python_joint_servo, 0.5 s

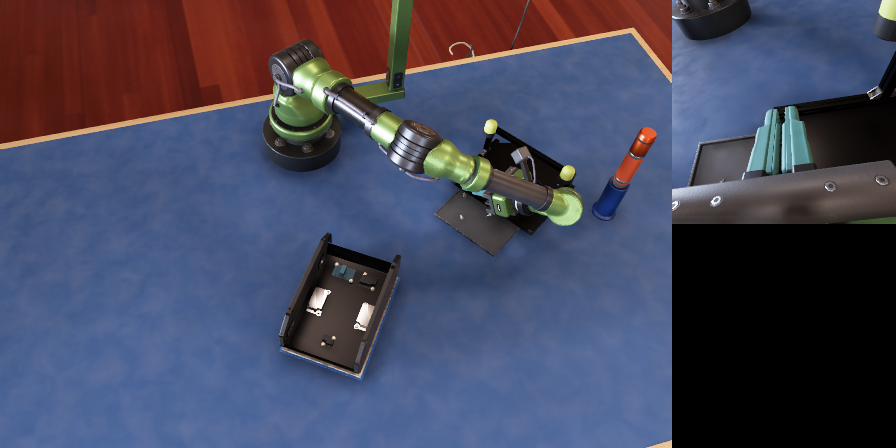R joints -23 81 53 59 -86 154 -25, 217 302 29, -76 -48 -44, -53 85 0, 6. Camera 962 -178 1086, -55 15 -82, 26 97 0
arm.servo_j([-0.400, 1.422, 0.929, 1.035, -1.507, 2.689, -0.435])
arm.gripper.move(0.006)

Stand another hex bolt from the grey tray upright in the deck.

arm.servo_j([-0.404, 1.422, 0.931, 1.034, -1.504, 2.686, -0.430])
arm.gripper.move(0.021)
